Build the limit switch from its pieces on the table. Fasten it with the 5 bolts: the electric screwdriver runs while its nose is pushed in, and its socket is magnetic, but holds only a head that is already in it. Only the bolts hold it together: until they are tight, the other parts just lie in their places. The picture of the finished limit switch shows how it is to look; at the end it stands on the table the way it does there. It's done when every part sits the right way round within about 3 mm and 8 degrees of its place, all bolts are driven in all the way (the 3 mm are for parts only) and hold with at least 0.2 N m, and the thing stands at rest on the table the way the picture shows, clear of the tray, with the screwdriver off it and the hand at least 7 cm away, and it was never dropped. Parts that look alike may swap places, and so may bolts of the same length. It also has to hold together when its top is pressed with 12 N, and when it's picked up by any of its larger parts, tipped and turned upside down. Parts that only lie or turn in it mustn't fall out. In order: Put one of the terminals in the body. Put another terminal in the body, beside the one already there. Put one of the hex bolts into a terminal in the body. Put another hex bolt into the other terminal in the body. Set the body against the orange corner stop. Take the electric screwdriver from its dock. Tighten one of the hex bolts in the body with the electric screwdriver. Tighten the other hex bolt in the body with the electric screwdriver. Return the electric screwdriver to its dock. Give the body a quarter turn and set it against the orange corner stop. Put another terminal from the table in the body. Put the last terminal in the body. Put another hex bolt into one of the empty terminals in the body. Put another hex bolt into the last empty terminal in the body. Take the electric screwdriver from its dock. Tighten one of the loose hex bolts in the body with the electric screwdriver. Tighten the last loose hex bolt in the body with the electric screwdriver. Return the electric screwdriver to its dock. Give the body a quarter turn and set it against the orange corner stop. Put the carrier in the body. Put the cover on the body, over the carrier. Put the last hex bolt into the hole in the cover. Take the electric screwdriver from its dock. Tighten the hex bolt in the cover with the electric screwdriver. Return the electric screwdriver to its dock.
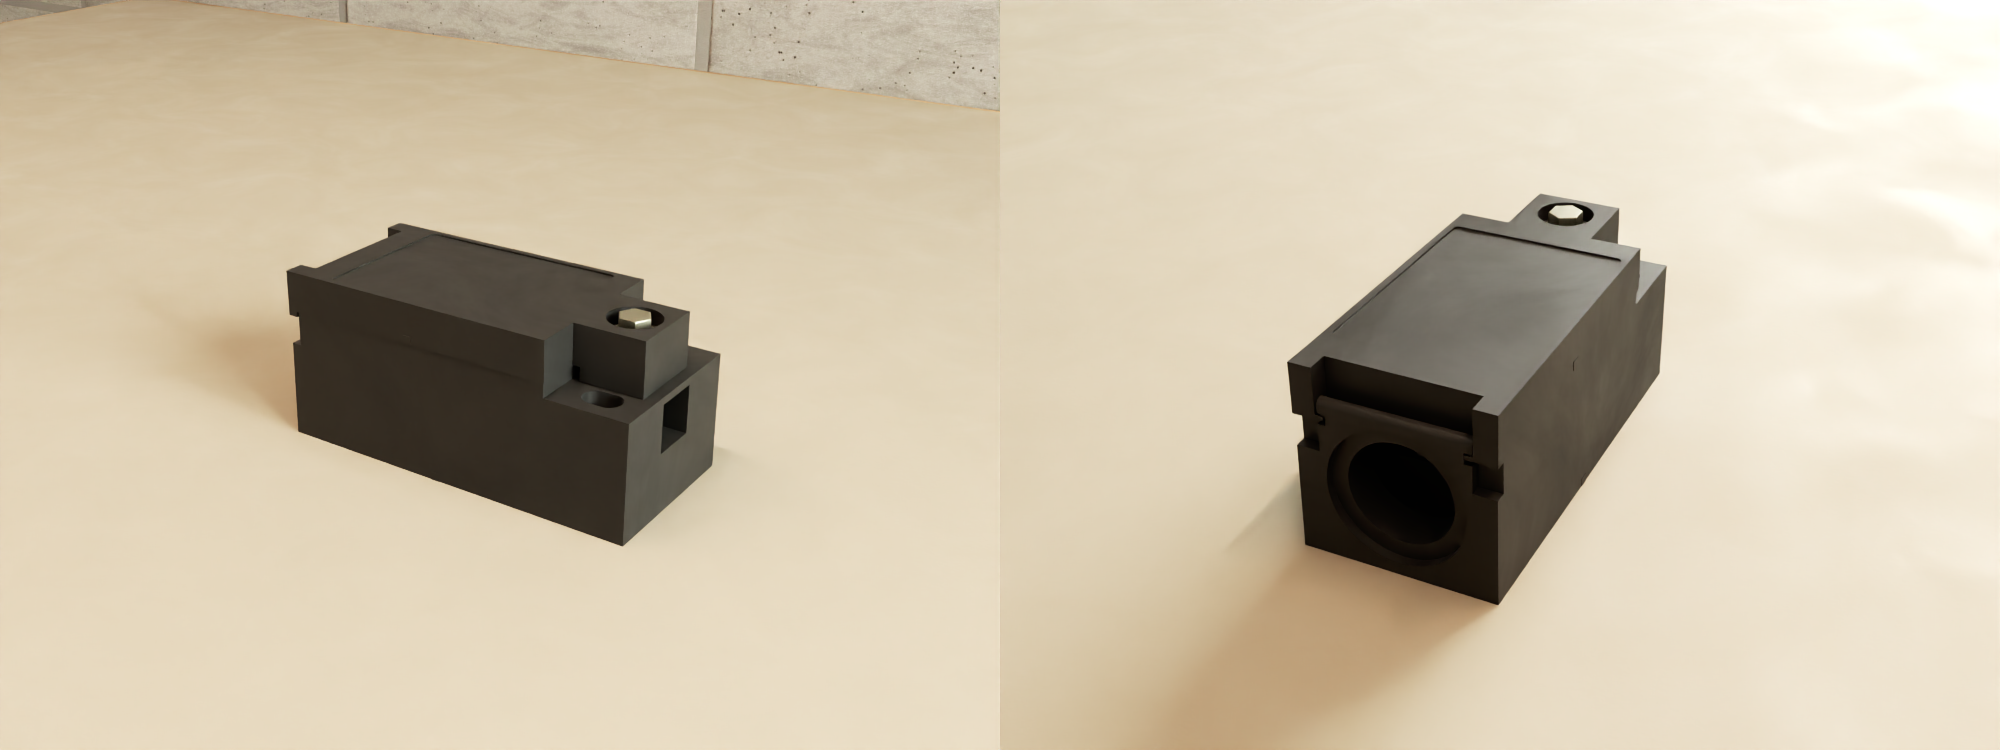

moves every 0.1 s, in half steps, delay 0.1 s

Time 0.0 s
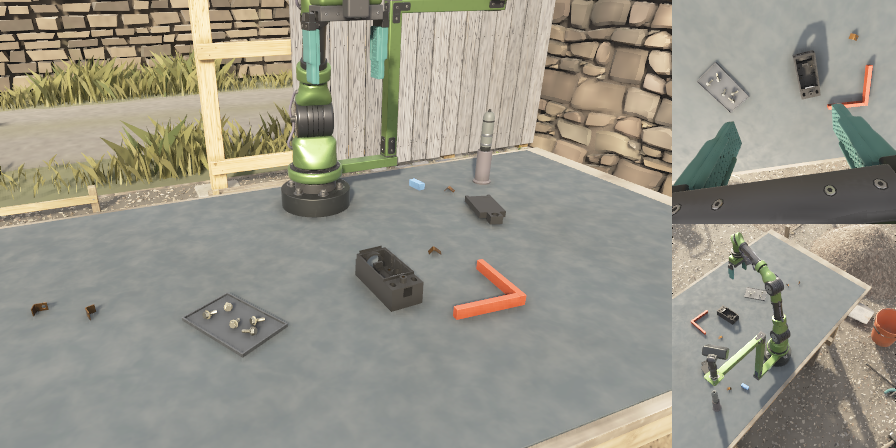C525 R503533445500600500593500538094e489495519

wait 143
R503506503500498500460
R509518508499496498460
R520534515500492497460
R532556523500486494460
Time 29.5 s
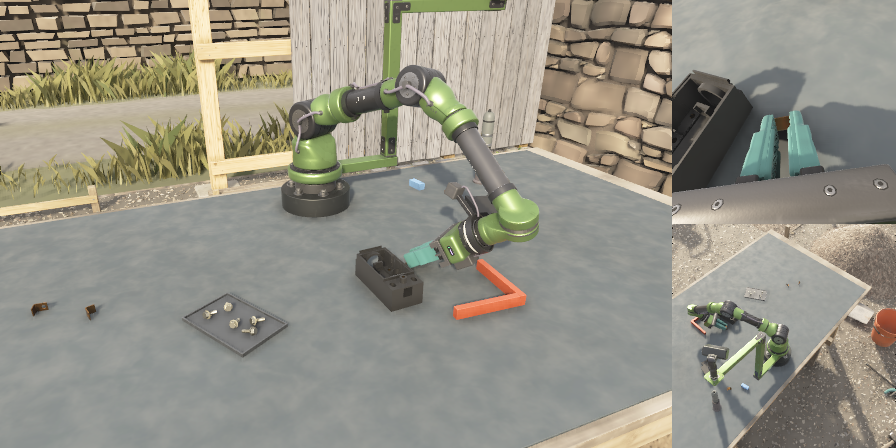C525 R534620463433557547558500582015e538544491

hold
hold
hold
hold
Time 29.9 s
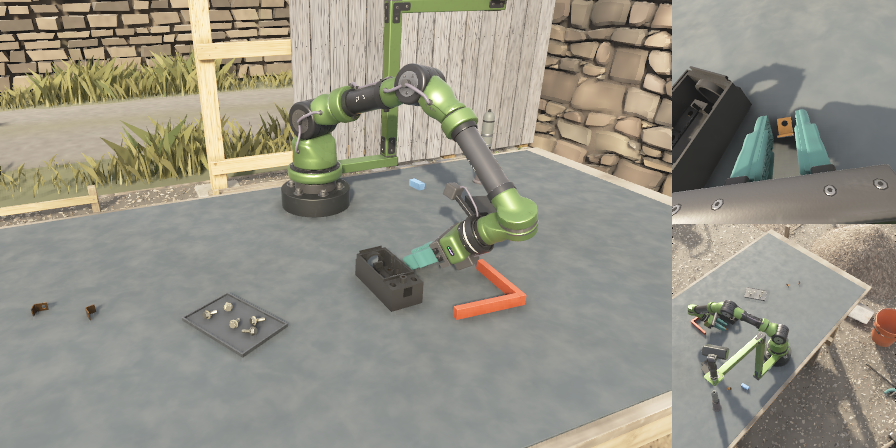C525 R534621463434559546558500582026e538543491

hold
hold
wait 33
R500490500
R500474500
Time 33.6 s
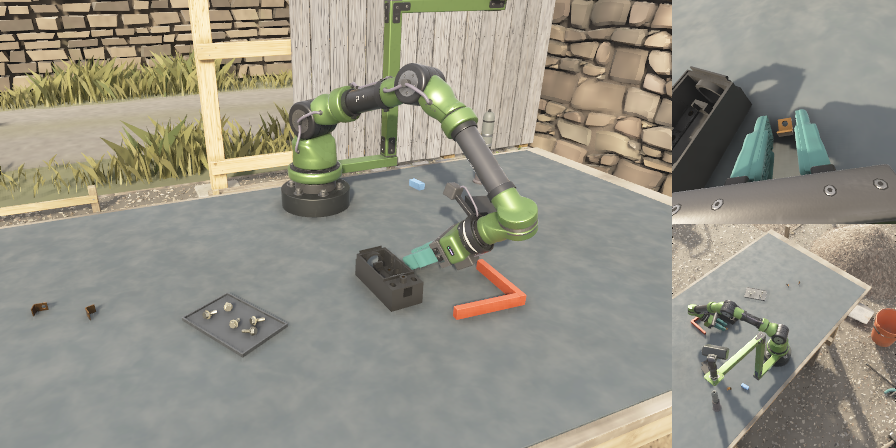C525 R534621463434559546558500582026e538543491

R500470500504494489500
R500480500510480471500
R502490499512468456513
R502494496514460449500
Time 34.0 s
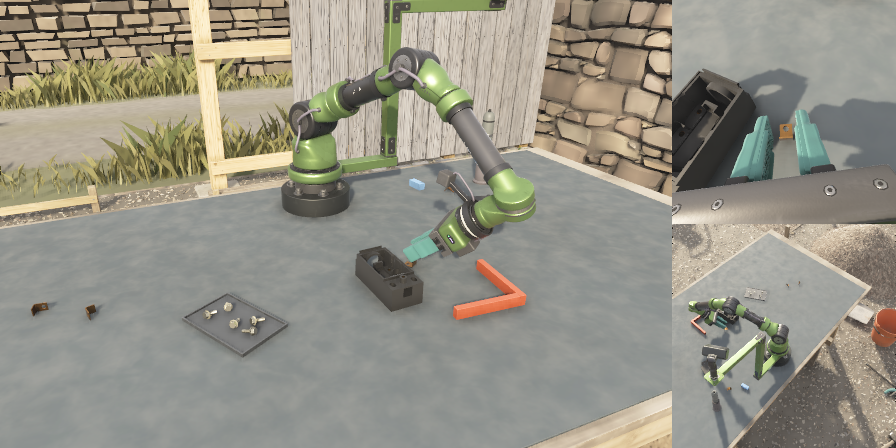C525 R534616463438566543548489587026e535536492

R500496494513456447500
R499498493510452450500
R502502493507450450500
R502504493504448452500
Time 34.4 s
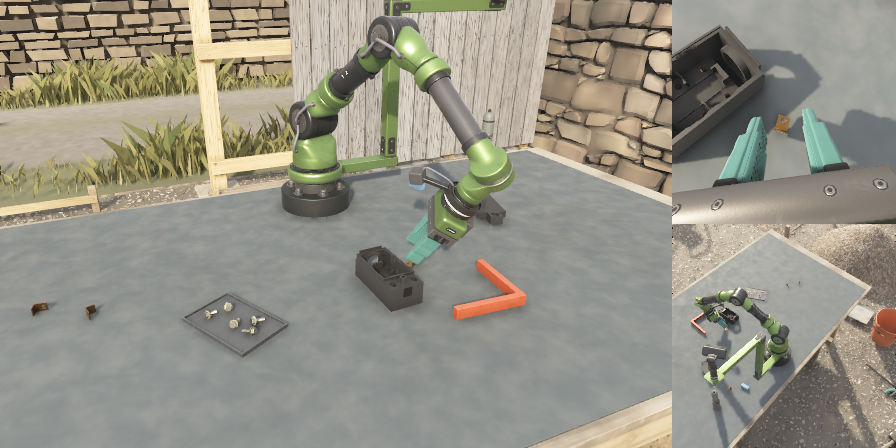C525 R534615462455584531508469595039e525522495

R500504494501446455500
R500506494498444457500
R500506494495444460500
R499506496492442462500
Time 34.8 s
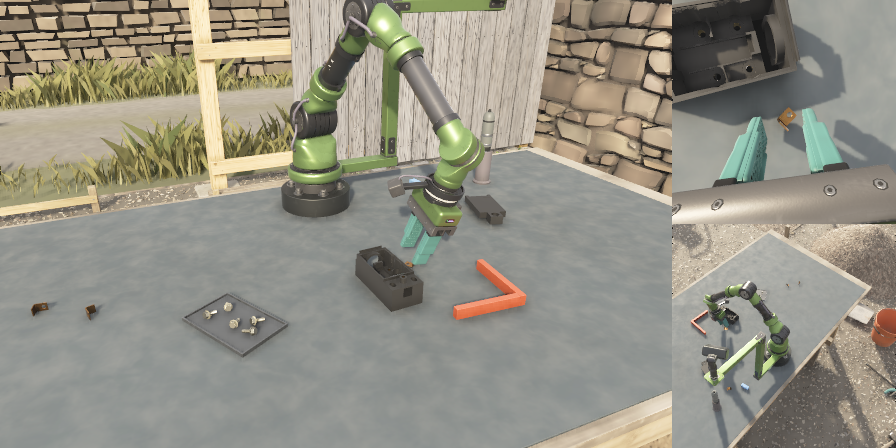C525 R534617461475595517460474588039e514512498

R500508497490444466500
R502508499488448471500
R502508499488458476500
R500508497491472484500
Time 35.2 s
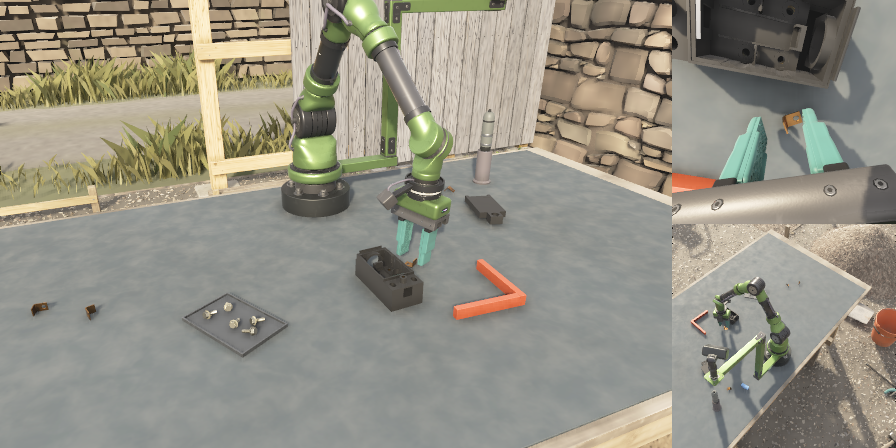C525 R535618460495600503424494565039e504506501

R499508498495486491500
R500504500497494497500
hold
hold
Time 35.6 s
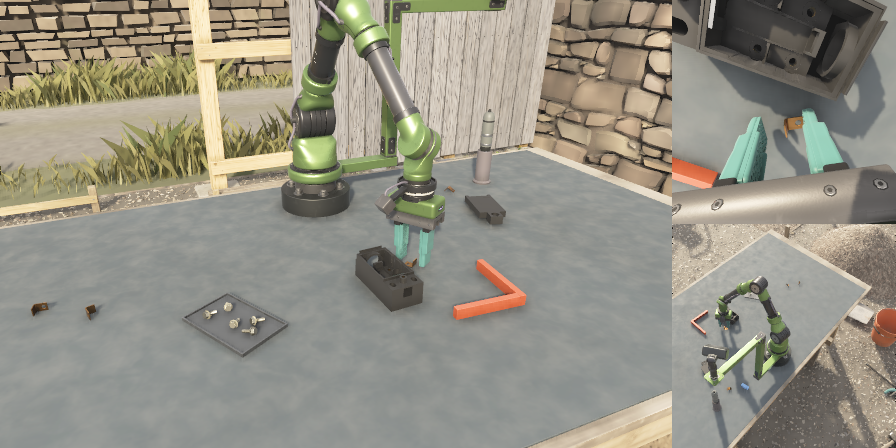C525 R535619460500600500418501557039e501505501

hold
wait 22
R500504500500500500473
R500512500500502500500
R500514500
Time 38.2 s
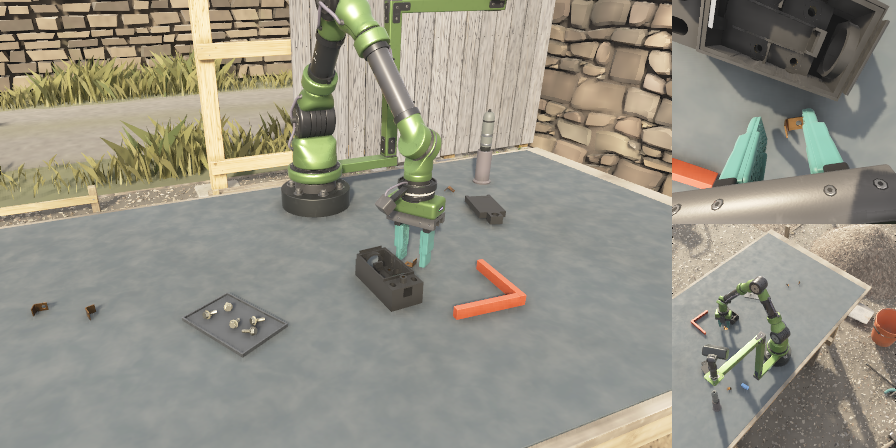C525 R535620460500600500418501557039e501505501

R498508501
hold
hold
R500500500500500500488
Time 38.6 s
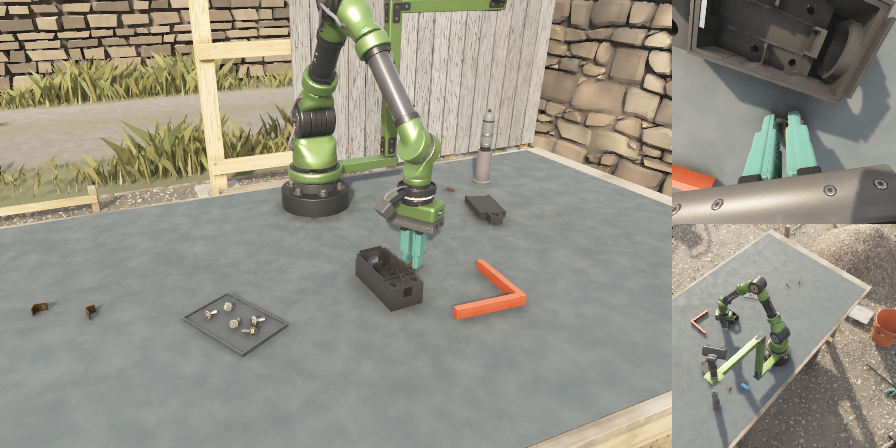C525 R534622460500600500418500558012e501506500

hold
hold
hold
hold
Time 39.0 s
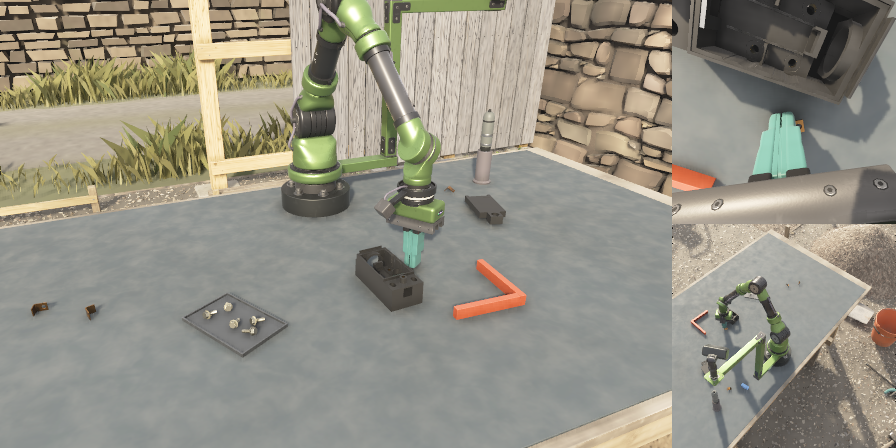C525 R534622460500600500418500558000e501506500

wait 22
R500492497500502500500
R500478497500504500500
R497458490500512500500
R490440479500522500500
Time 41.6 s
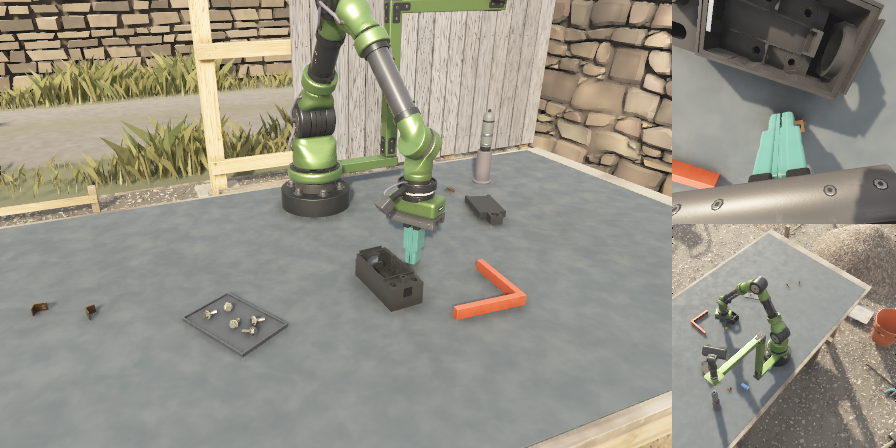C525 R534618460500600500420500560000e501505501

R482434463500534500500
R472438448500542500500
R467452439500542500500
R466472435500538500500
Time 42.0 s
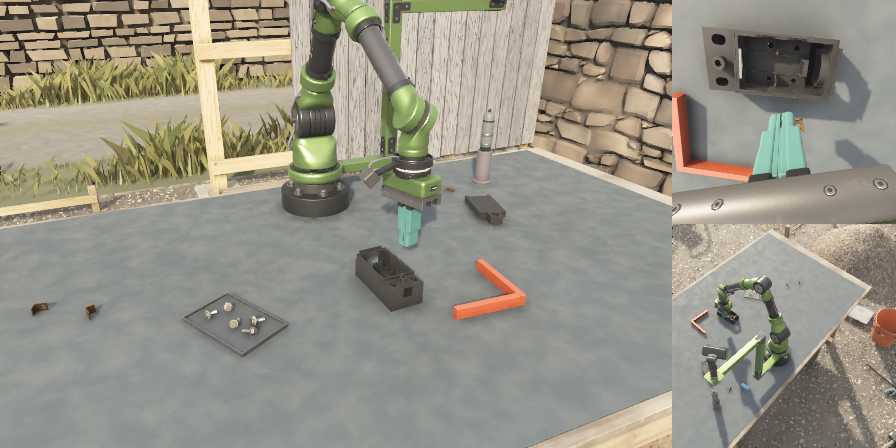C525 R530605451500600499438501578000e498502506

R471496444501532502500
R479520460500524500500
R492536478500514500500
R499538493500508500500
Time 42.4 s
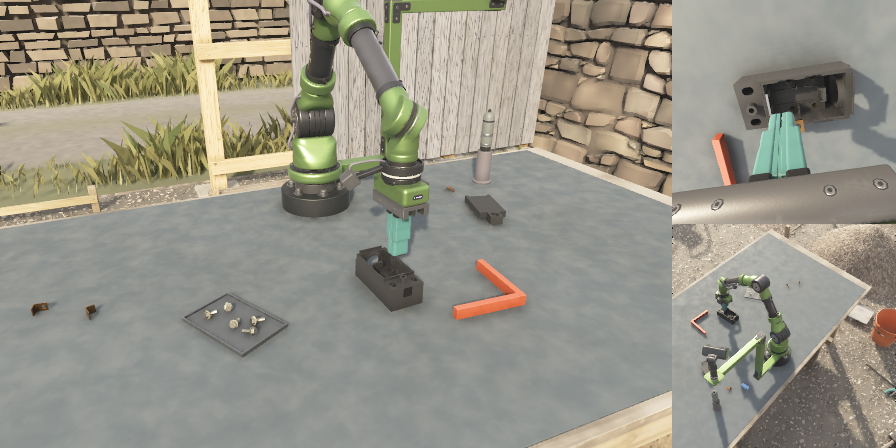C525 R524606440500600500456500590000e497505500

R503534500
R503528503
R501518502
hold
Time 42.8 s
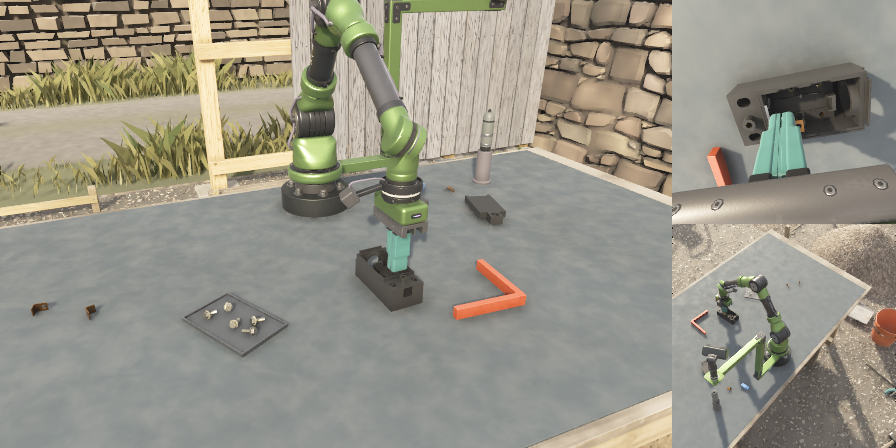C525 R525612440500600500458500591000e498508496

R500502500
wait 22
R500502500
R502506499
R502508499
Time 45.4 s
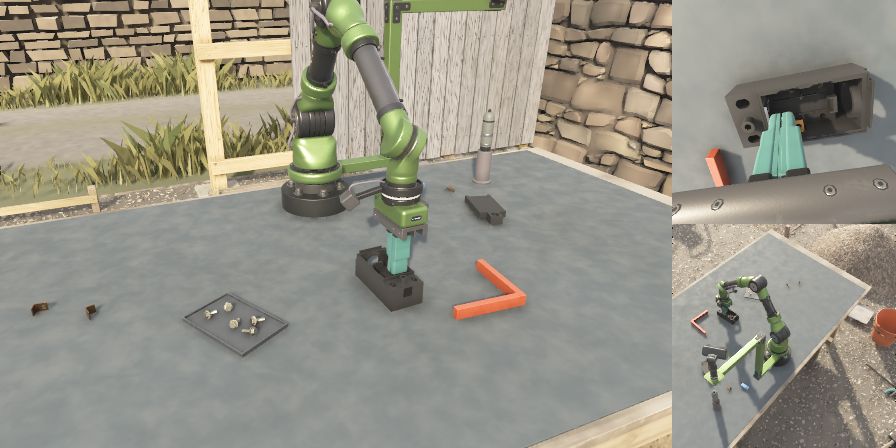C525 R525613440500600500458500591000e499508496

R500508500
R500508500
R500510500
R500510500
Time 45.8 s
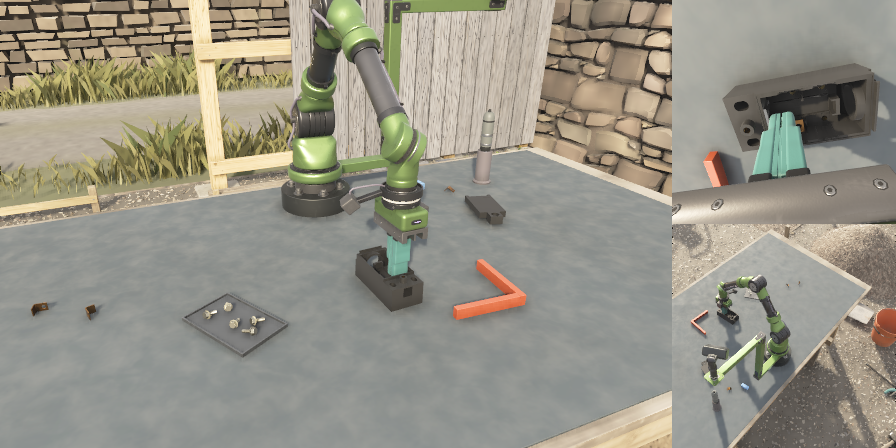C525 R525615440500600500458500591000e499509495

R500508500
R500504500
hold
hold
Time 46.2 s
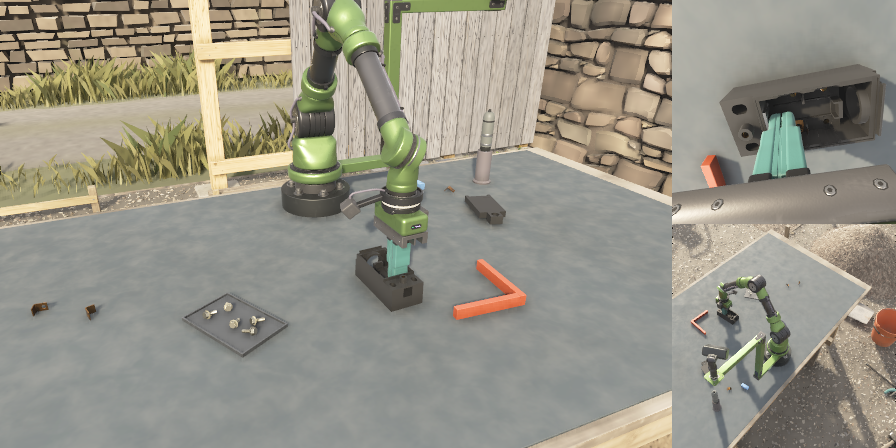C525 R525617440500600500458500591000e499510494

R500500500
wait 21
R500500500500500500514
R500500500500500500507
hold
hold
hold
hold
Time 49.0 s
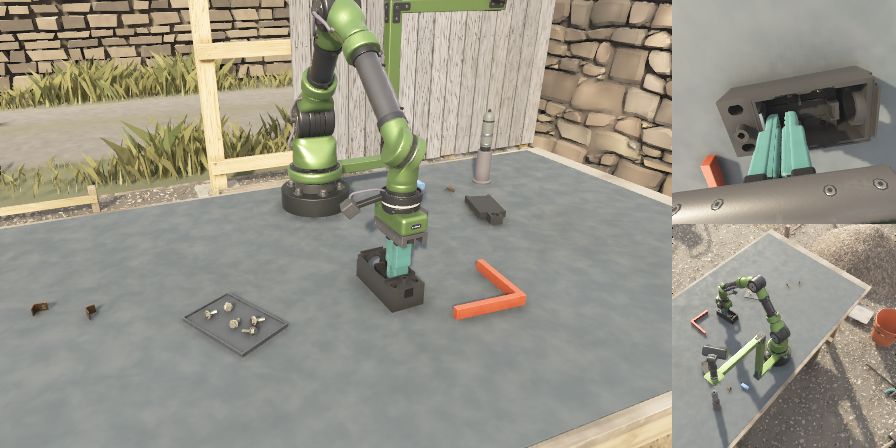C525 R525616440500600500458500591004e499510494

hold
hold
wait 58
R500492500
R500478500
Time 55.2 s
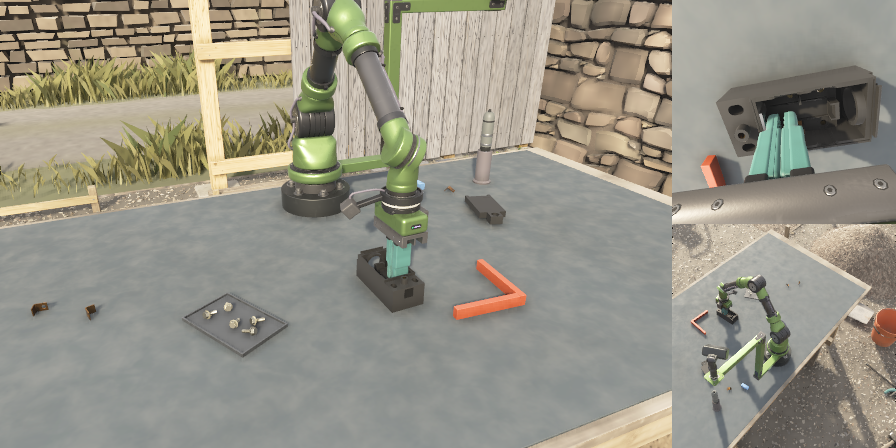C525 R525616440500600500458500591004e499510494

R497462497500502500500
R492452496500506500500
R472452495498516501534
R440460493495530504500
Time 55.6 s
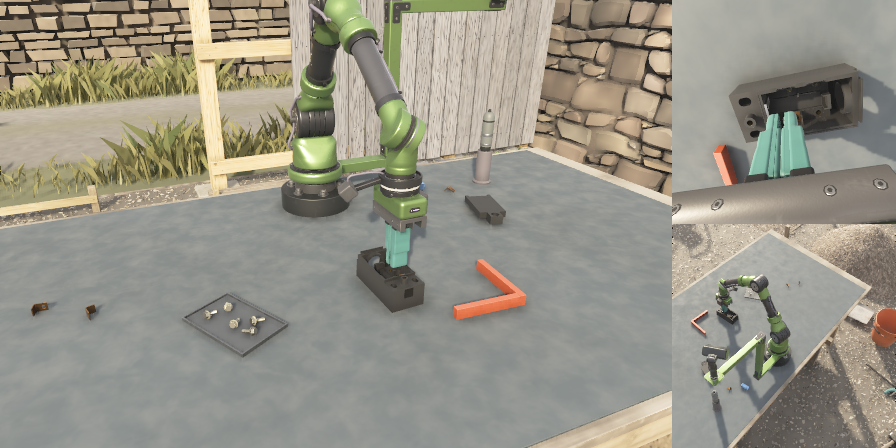C525 R523608439500600500461500592004e498507498

R414470491494542505500
R401482491494550505500
R396492491494558505500
R393498491491564505500
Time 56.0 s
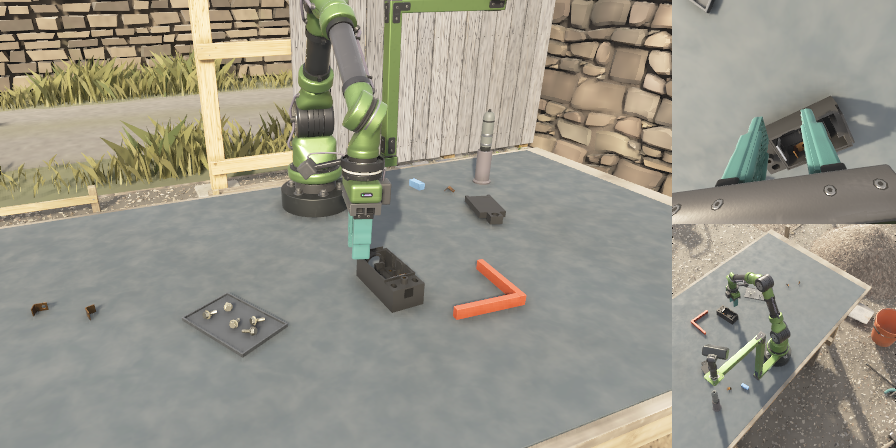C525 R505602437496600496493504600038e493503503

R393498488488566505500
R392500489488570505500
R394500489485574504500
R400502490481574503500
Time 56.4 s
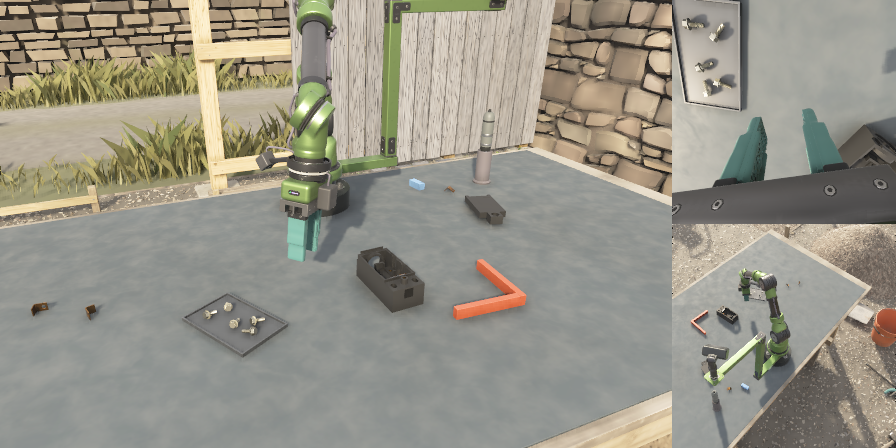C525 R481602435489599491543513589038e490502505

R401502491480574501500
R399504491482574500500
R400506490480576498500
R400508490477574498500e496512477
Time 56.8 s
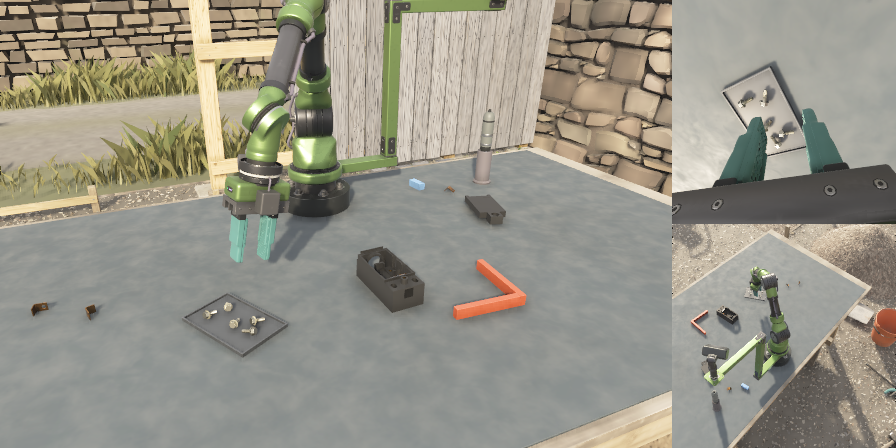C525 R462603433483598486580522556038e487502503

R400508490476574497500
R402508489475572495500
R399506488473570496500
R397506490473568496500
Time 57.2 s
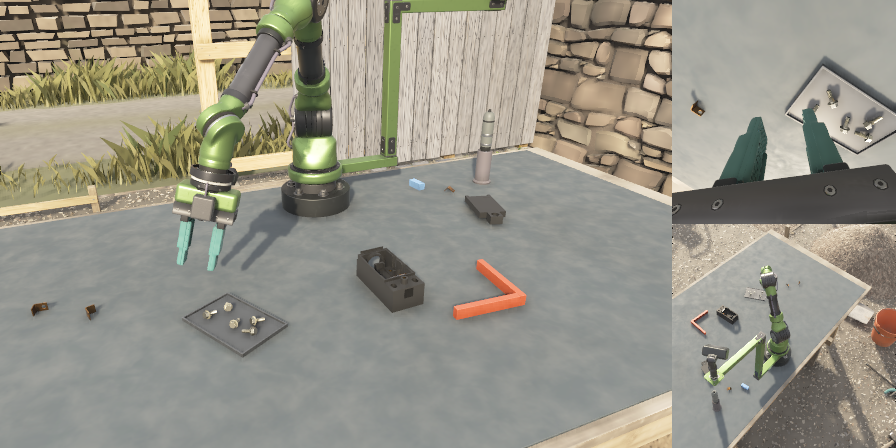C525 R438605431476595479597524494038e485505498

R394506489474564493500
R394508489475560492500
R399514488476554494500
R406522490478546495500
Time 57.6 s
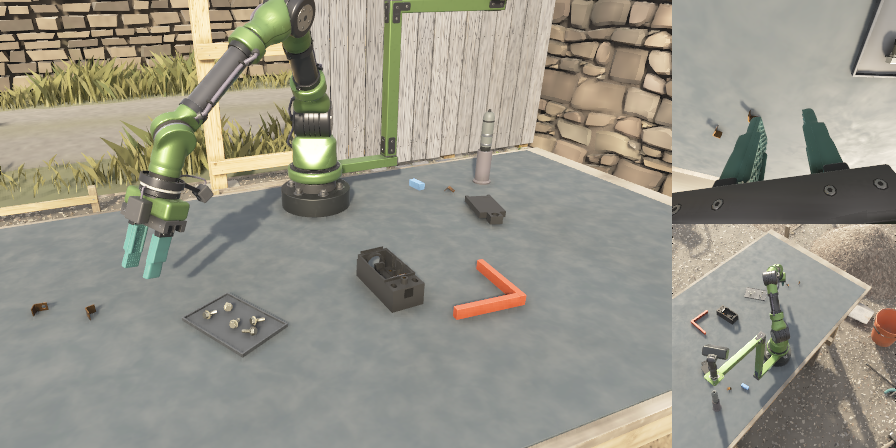C525 R415606428469592475583513446038e478510492

R420528492481538495500
R437532493485530494500
R458532494489520496500
R479532497493512498500
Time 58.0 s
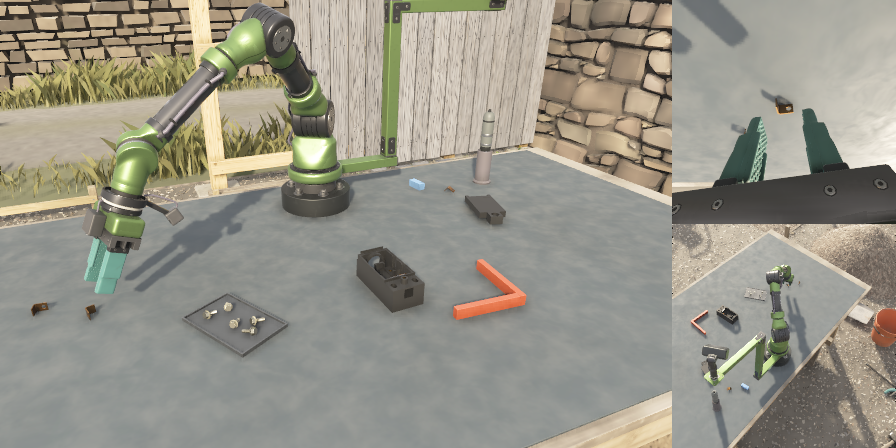C525 R399612427466590472566502425038e469518486

R492524499497506500500
R497512500
hold
hold
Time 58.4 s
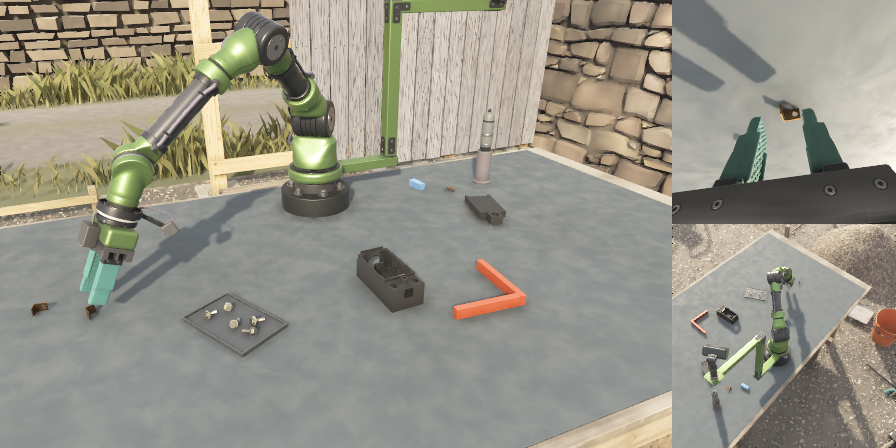C525 R397617426465589472563500422038e466521484

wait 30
R500500500500500500475
R497508500500498500500
R494518500500494500500
R494524500
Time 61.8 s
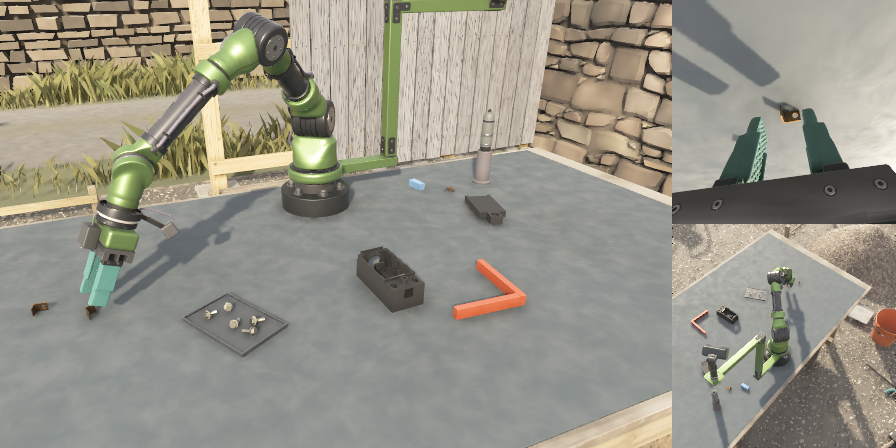C525 R397618426465589471564500423038e466521484

R497524500
R498518501
hold
hold
